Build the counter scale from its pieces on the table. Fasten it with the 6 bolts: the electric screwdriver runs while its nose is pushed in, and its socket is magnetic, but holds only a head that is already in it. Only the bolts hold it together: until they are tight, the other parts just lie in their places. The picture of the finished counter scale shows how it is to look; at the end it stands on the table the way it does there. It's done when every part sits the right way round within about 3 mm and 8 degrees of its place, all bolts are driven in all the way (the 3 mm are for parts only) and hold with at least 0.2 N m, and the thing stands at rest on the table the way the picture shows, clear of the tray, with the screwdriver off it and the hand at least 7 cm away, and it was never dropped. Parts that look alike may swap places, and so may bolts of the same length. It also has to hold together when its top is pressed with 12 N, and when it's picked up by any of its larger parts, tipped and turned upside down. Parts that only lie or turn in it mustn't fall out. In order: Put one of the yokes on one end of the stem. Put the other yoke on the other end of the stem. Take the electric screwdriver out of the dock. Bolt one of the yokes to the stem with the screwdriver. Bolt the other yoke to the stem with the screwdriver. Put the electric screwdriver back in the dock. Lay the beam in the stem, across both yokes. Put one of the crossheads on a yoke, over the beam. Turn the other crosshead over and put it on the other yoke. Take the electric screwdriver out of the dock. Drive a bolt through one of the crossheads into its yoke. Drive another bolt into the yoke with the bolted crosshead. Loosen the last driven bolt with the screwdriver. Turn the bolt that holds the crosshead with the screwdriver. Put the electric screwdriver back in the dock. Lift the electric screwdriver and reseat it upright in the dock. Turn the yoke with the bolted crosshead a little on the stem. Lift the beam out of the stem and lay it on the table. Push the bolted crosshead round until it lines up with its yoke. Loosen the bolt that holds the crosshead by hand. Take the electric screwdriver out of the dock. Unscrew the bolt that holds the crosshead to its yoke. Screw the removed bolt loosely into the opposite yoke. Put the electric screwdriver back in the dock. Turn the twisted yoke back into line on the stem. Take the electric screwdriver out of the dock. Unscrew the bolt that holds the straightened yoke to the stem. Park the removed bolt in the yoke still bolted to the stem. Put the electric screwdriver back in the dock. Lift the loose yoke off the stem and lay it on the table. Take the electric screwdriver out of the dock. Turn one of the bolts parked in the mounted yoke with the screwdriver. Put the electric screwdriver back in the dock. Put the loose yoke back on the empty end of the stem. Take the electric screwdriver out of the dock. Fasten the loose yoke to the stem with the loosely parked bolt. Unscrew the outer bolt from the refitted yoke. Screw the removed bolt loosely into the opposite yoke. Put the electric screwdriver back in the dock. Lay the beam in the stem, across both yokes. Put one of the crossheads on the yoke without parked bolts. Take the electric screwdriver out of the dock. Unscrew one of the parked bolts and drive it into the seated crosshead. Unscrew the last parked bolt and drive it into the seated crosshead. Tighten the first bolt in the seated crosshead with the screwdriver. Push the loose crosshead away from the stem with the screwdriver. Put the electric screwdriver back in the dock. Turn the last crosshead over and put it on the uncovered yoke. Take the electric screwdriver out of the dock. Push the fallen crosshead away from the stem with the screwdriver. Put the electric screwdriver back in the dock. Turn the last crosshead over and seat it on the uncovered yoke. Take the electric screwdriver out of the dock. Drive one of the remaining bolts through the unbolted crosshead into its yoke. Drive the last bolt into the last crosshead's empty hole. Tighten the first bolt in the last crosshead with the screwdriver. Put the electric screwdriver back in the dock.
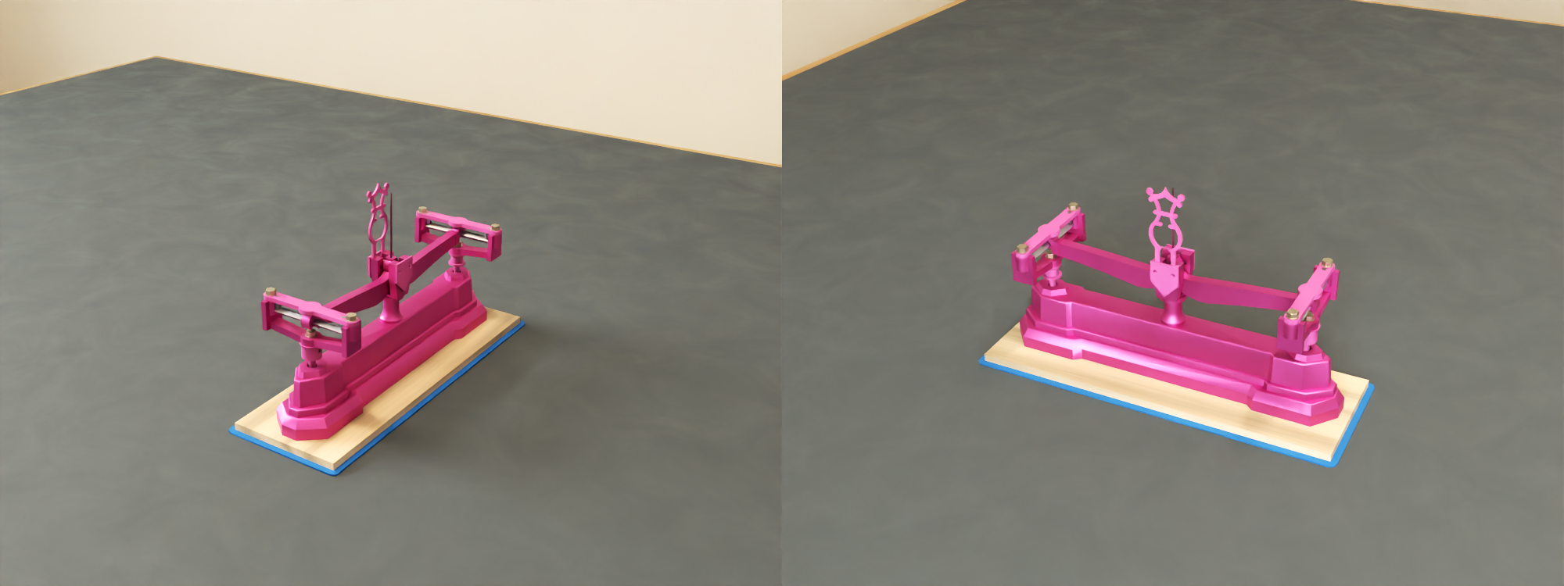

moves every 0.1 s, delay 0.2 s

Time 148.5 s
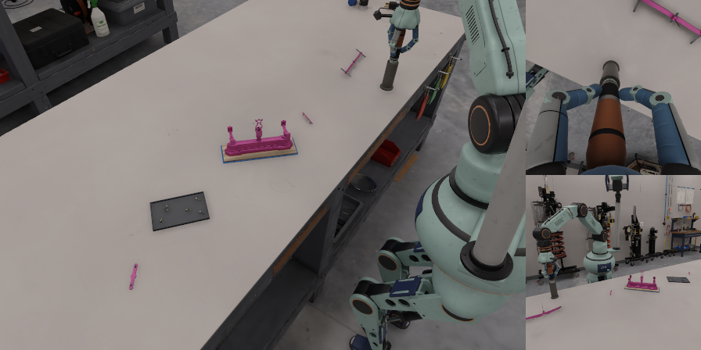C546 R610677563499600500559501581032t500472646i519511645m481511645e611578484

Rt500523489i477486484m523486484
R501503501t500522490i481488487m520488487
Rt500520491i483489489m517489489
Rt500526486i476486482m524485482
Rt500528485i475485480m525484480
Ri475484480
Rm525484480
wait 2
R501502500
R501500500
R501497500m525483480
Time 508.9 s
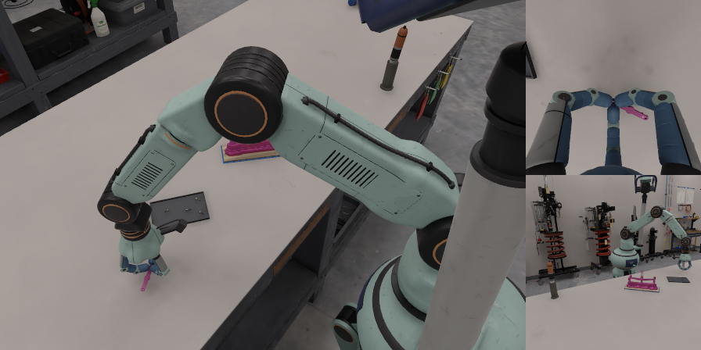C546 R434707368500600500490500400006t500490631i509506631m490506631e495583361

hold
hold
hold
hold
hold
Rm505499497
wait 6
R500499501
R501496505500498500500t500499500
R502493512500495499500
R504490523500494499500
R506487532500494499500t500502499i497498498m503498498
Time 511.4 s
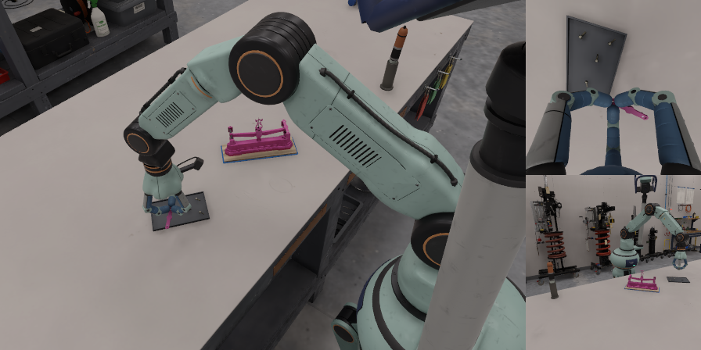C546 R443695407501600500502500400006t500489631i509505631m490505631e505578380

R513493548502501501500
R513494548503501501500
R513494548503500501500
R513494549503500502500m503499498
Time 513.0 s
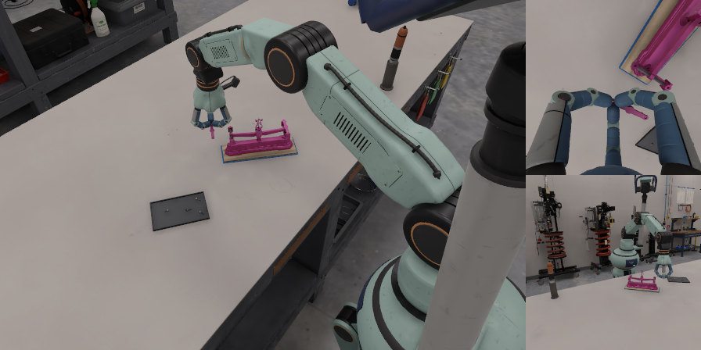C546 R459690477495599511518511402006t500489631i509505631m490505631e515596408

R500500500500499500500
hold
hold
hold
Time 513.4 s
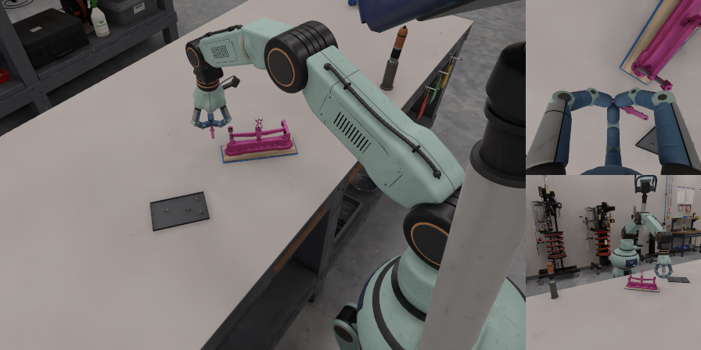C546 R459690477495599511518512402006t500489631i509505631m490505631e515596408

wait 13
Ri497500498
Rm504499498
hold
hold
Ri496499498
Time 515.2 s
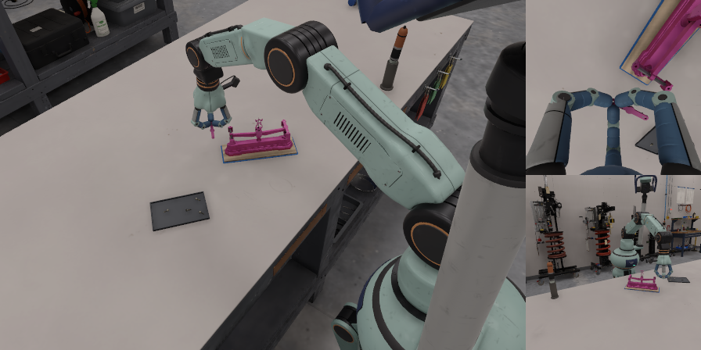C546 R459690477495599511518512402006t500490631i510506631m490506631e515596408

hold
hold
hold
hold
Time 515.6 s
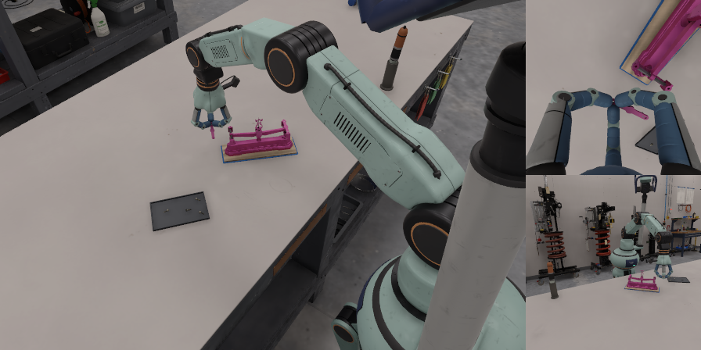C546 R459690477495599511518512402006t500490631i510506631m490506631e515596408

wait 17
R504500500
R510501501501501500500
R516500504502501500500t500499500
R521500505502501499500
R523501505502502499500
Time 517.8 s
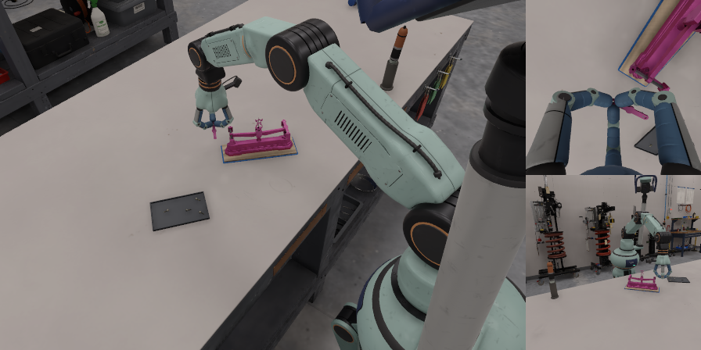C546 R462690477495599512518513402006t500490631i510506631m490506631e517593408

R521501505502502499500t500501499i497499498m503499498
R515503503
R508505501501500499500
R503505500
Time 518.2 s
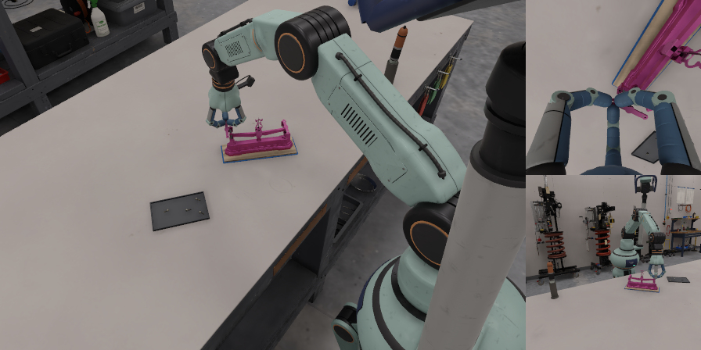C546 R471690479496599515516515402006t500489631i509505631m490505631e521588408

R500503498
R500502497
R500501498
R500501499t500501500
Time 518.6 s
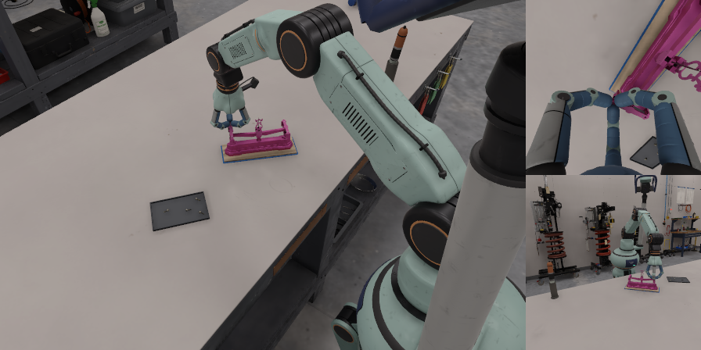C546 R472692479497599515516516403006t500489631i509505631m490505631e521588408

R501501499
hold
hold
hold
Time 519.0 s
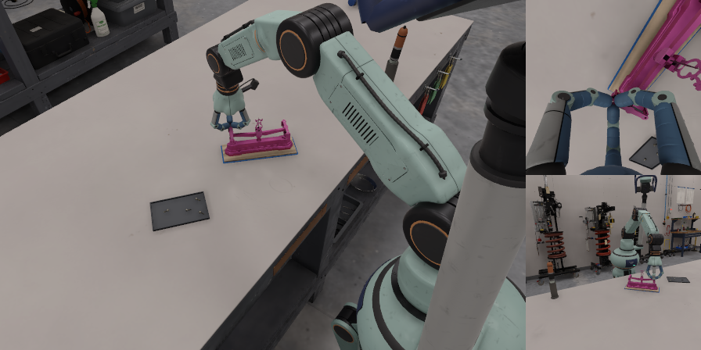C546 R473693478497599515516516403006t500489631i509505631m490505631e521588408

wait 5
R500500499
R499501499
R499501499499500500500
R500502500
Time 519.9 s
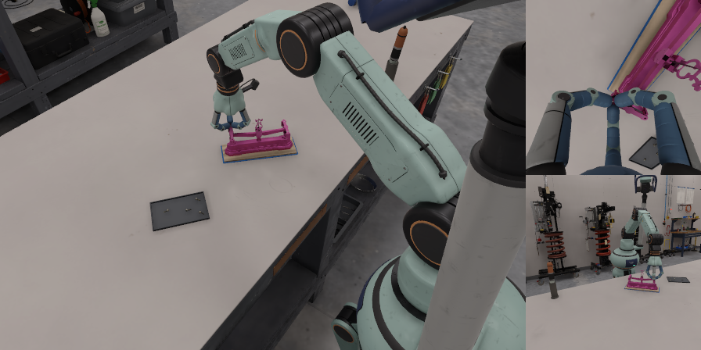C546 R473693478497599515516516403006t500489631i509505631m490505631e521588408

R500502500498500500500
R500501499498500500500
R501501500498500500500
R500500500500500500500
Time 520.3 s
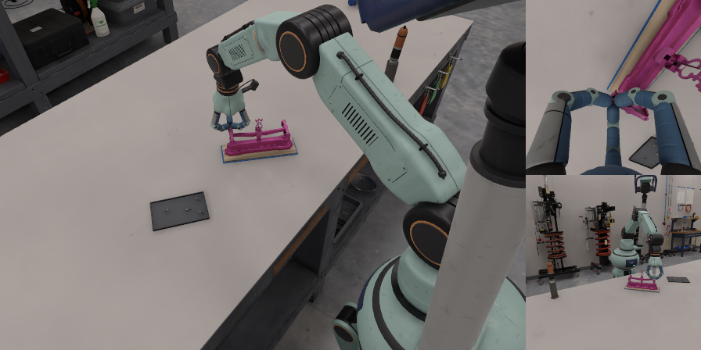C546 R473693478497599513516514402006t500489631i510505631m490505631e520589409

hold
hold
hold
hold
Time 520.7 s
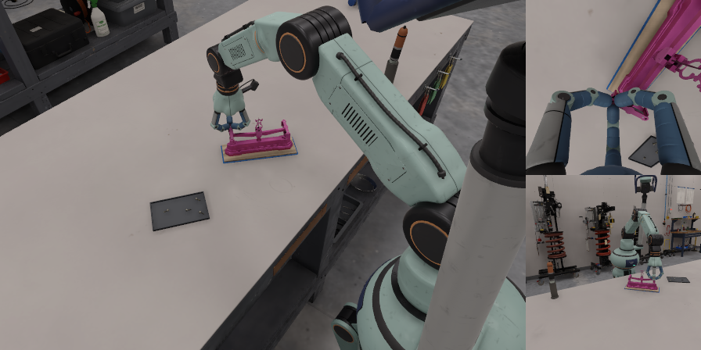C546 R473694478497599513516513402006t500489631i510505631m490505631e520590409

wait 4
Rt500502499
R501498498501500500500
R501497497502500500500
R500498497502500500500
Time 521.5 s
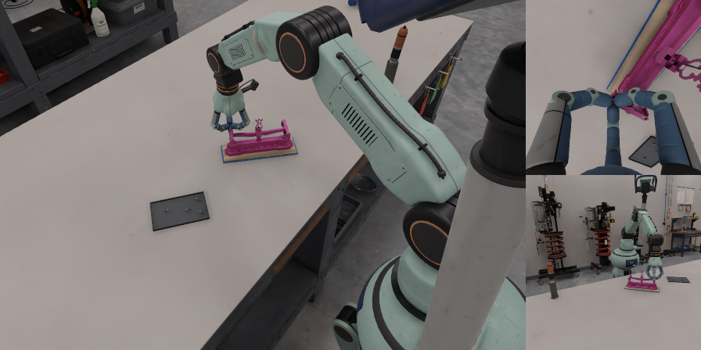C546 R473693478497599514516514402006t500489631i509505631m490505631e521589409

R500500498
hold
hold
hold
hold
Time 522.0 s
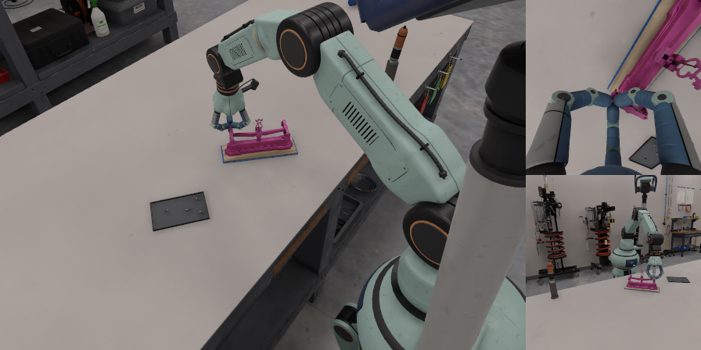C546 R473693478497599515516516403006t500489631i509505631m490505631e521588408

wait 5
R501501498
R501502498499500500500m503500499
R501502498498500500500
R500502498498500500500i497500499
R500502499498500499500
R500502499497500499500
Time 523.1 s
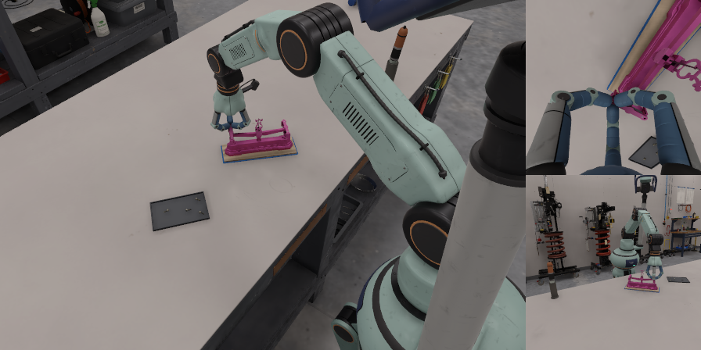C546 R473693478497599514516514402006t500489631i509505631m490505632e521589409

R500502500497500500500m503500498
R500502500498500500500
R500502500498500500500
R500502500497500499500
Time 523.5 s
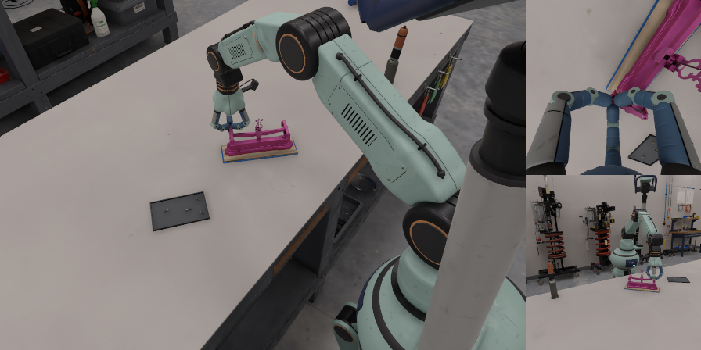C546 R473694478497599510516511402006t500489632i509505632m490505632e520591410

R500502500497500499500
hold
R500501500499500500500
hold
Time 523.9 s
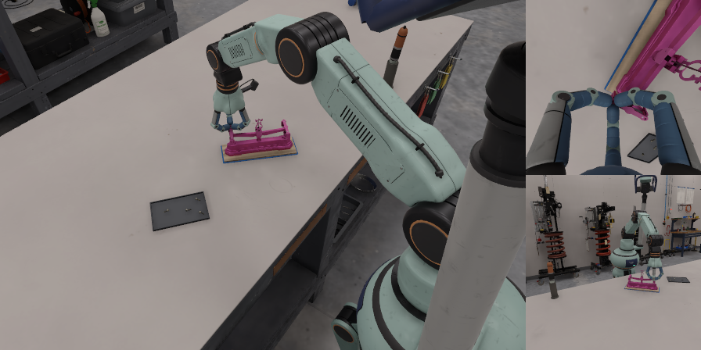C546 R473694478498600507516507402006t500489632i509505632m490505632e520593411

hold
R500500500
hold
hold
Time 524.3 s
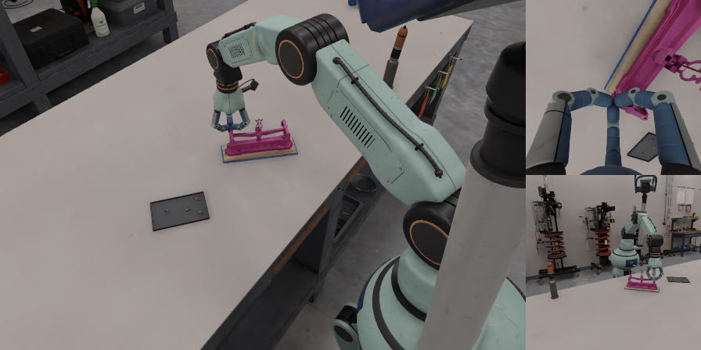C546 R473694478498600506516506401006t500489631i509505632m490505632e520594411

hold
hold
Ri497499498
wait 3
Rt500501499i498499499m502500499
Ri499500499m501500499
Rt500499500i501500500m499500500
Rt500497500i503502500m497502500
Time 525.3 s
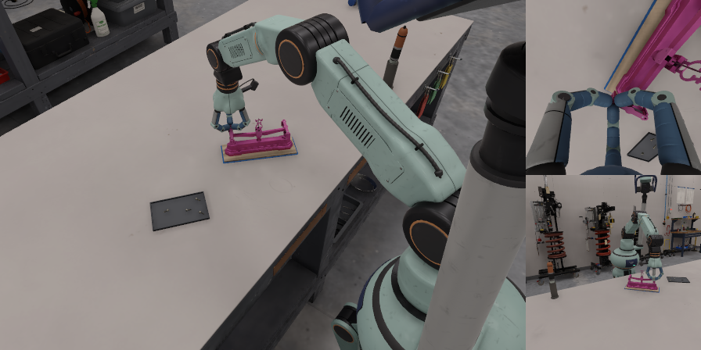C546 R473694478498600506516506401006t500489631i509505632m490505632e520594411

Rt500496500i503502500
hold
Rt500495501i504503501m496502501
Rt500493501i507504501m494504501
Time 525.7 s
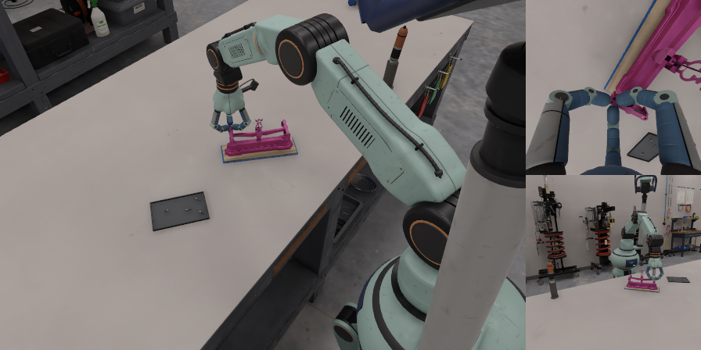C546 R473694478498600506516506401012t500486631i512507632m488507632e520594411

Rt500494501
Rm496502500
Rm498501500
Rt500499500
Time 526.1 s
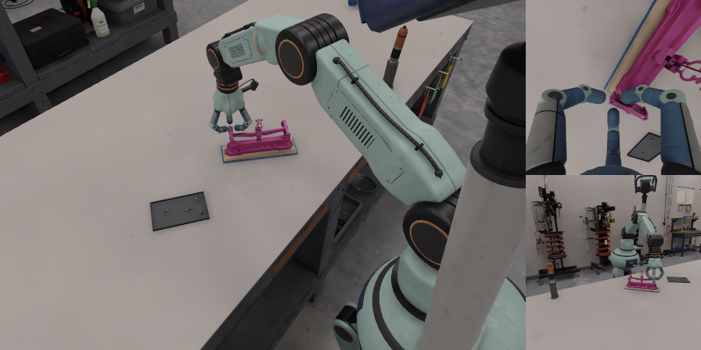C546 R473694478498600506516506401027t500479632i519511633m482510632e520594411

hold
R500498500
R500496500
R500492500
R499489500t500499500i501501500m499501500
R498486495
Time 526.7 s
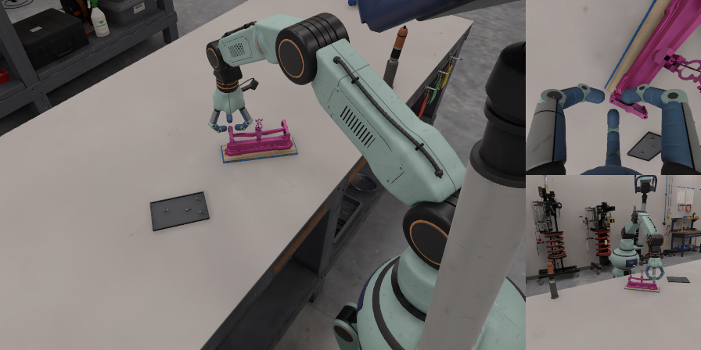C546 R473693478498600506516506401028t500478632i519511633m481511633e520593411

R496484489499500500500t500498500i502501500m498501500
R494483483497500499500
R493485479496500499500t500498500i502501500m498501500
R494489481496500499500
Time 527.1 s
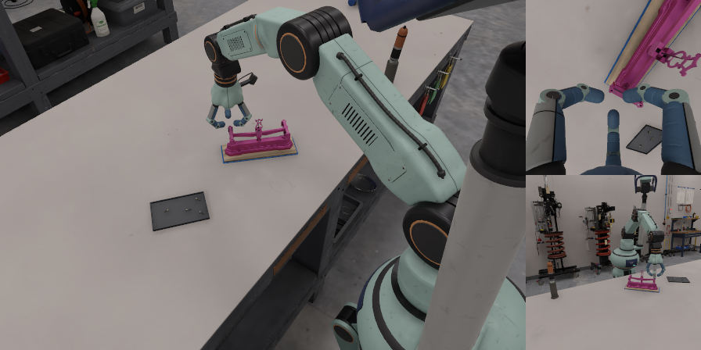C546 R471687475498600505516505401031t500477632i520512633m480512633e521588408

R495492486497500499500
R497496492
hold
hold
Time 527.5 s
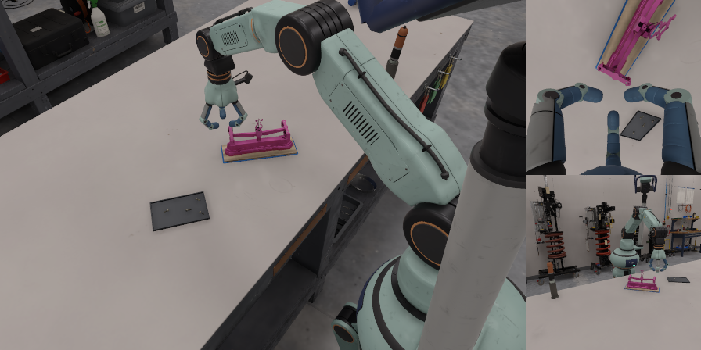C546 R469682468500600500516500401034t500475632i522513633m478513633e520585405

hold
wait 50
Rt500494505i505503505m495503505
Rt500481512i519511513m481511513
Rt500462515i536521515m464521515
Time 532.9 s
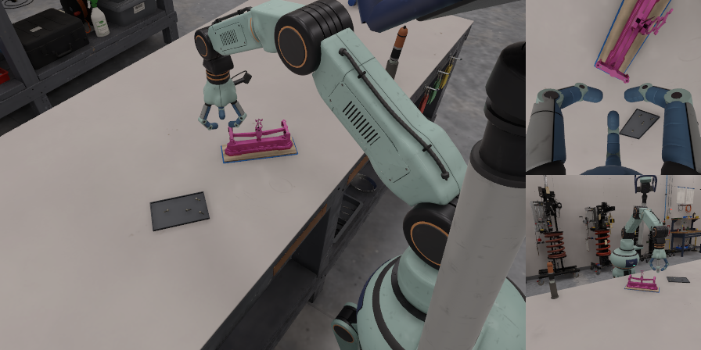C546 R469682467500600500516500401035t500475633i522513633m478513633e520585405

Rt500454509i541524508m459524508
Rt500467502
Rt500481497i515508497m485508497
Rt500493498i505503498m495503498
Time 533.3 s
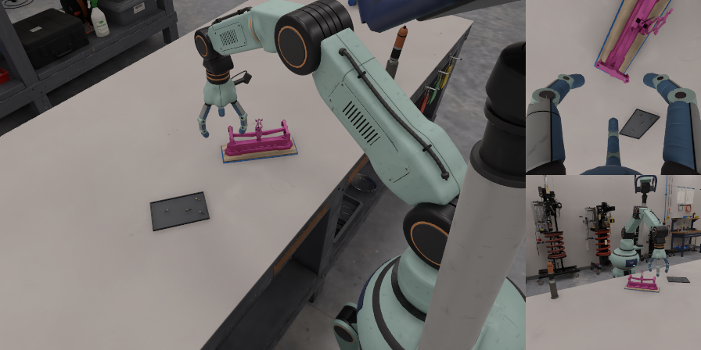C546 R469682467500600500516500401127t500430649i562536649m438536649e520585405

hold
Rt500499500
hold
hold
hold
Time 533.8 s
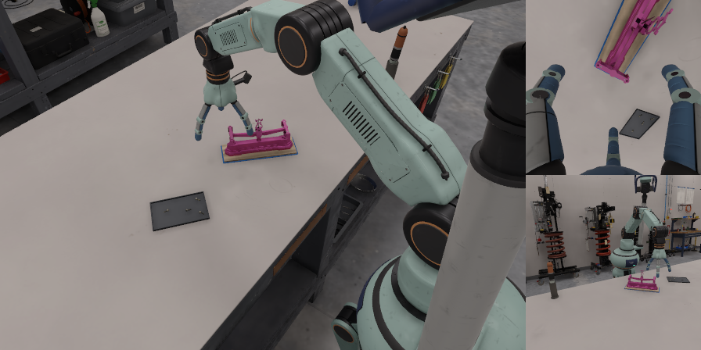C546 R469682467500600500516500401142t500418647i571541647m429541646e520585405

hold
R501499500t500506500i495497500m505497500
R504495501499501500500t500512500i490494500m511494500
R509491503499503500500t500512500i490494500m510494500
R517484506499505499500t500509500i491495500m510494500
R525478508498507499500t500506500i491494500m510494500
R532475510498508499500t500505500i490494500m510494500
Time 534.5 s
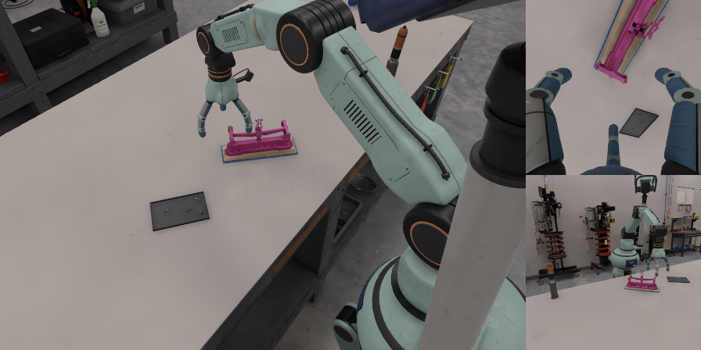C546 R472679468500600499513499401123t500431647i560535647m440535647e522582405

R538473512498509499500t500505500i491495500m510494500
R540471513499509499500t500507500i490495500m510494500
R541471512499509499500t500508500i490495500m510494500
R541473511500510499500t500508500i490494500m510494500
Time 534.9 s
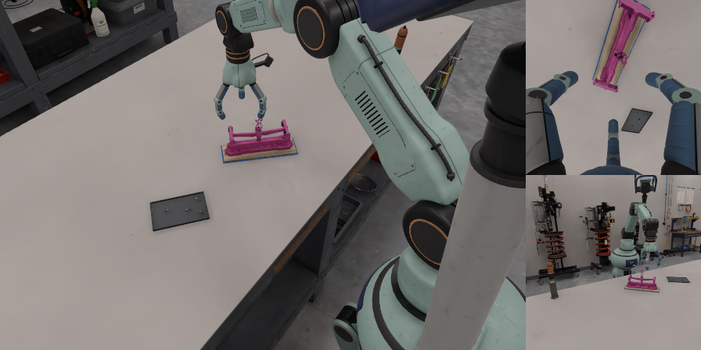C546 R484669473501600497502497400102t500437647i550529647m451528647e529577406

R540475511500510499500t500508500i490494500m510494500
R540476513500510499500t500509500i490494500m505497500
R541476515501509499500t500508500i495497500m505498500
R542476515501509499500t500511500i496497500m504498500
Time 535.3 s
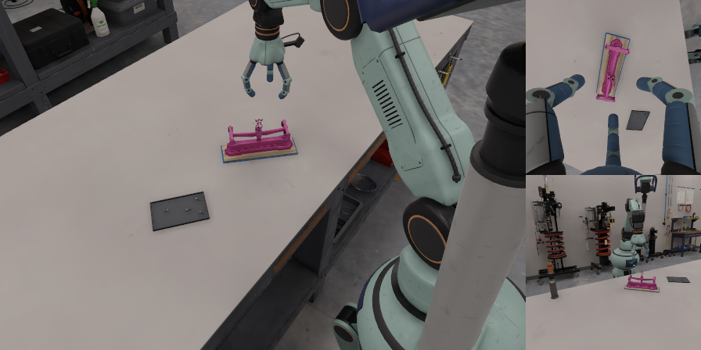C546 R505656479501600497485497401074t500448647i537521647m464520647e540567405

R543475514501510500500t500505500i498499500m501499500
R543476514502510500500t500508498i487493496m512493496
R544477513502510499500t500518495i476486491m524486491
R544478513502511499500t500523493i473484487m528484487
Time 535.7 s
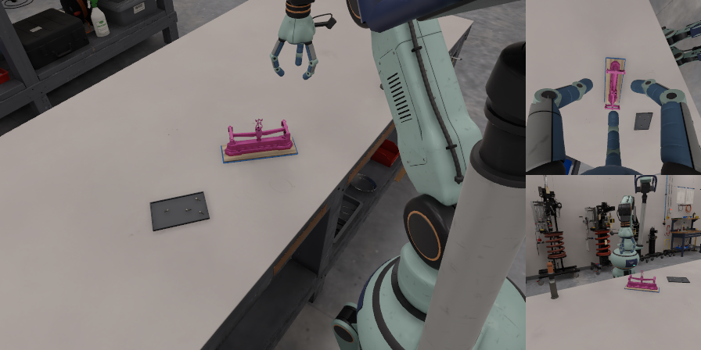C546 R523645485500600498471498404060t500459647i531518647m468518647e549563405

R543479513501511500500t500498501i510506503m490506503
R544480513501510500500t500489504
R544483513501510500500
R540487513501510500500
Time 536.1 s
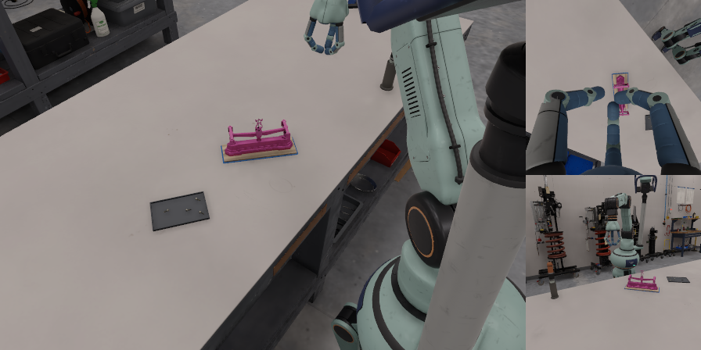C546 R543635491500600501455501411030t500471644i517510643m482510643e557561406

R534491512500509500500
R525495509499507500500
R516498505499504500500i501500500
R508500502499502500500
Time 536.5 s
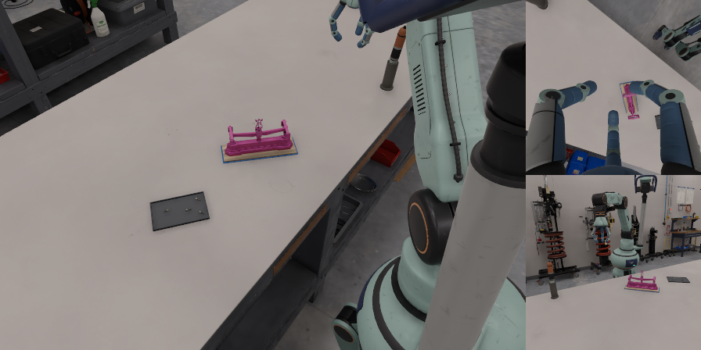C546 R558630496500600501444501417055t500464646i530518646m469518646e563563408

hold
hold
hold
hold
